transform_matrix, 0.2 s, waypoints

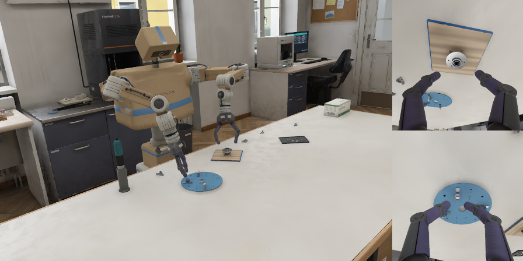R 534 -226 62, 18 19 -97, -71 70 1, 28, tips 0 -23 146, 0 22 146. L 442 119 80, 23 -20 -95, 66 75 0, 69, tips 0 43 146, 0 -43 146. Base. Camera 1538 -956 643, -74 60 -31, 64 77 -7
right matrix: -0.681 -0.710 0.180 0.534 -0.685 0.704 0.189 -0.226 -0.261 0.005 -0.965 0.062; gripper: 0.028; thumb: 0.000 -0.023 0.146; index: 0.000 0.022 0.146
left matrix: -0.716 0.659 0.228 0.442 0.627 0.752 -0.203 0.119 -0.306 -0.002 -0.952 0.080; gripper: 0.069; thumb: 0.000 0.043 0.146; index: 0.000 -0.043 0.146
base: 0.000 0.000 0.000

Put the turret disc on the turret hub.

right matrix: -0.683 -0.708 0.179 0.536 -0.683 0.706 0.188 -0.225 -0.259 0.006 -0.966 0.048; index: 0.000 0.022 0.147
left matrix: -0.716 0.659 0.229 0.442 0.626 0.752 -0.204 0.120 -0.307 -0.003 -0.952 0.080; index: 0.000 -0.042 0.146
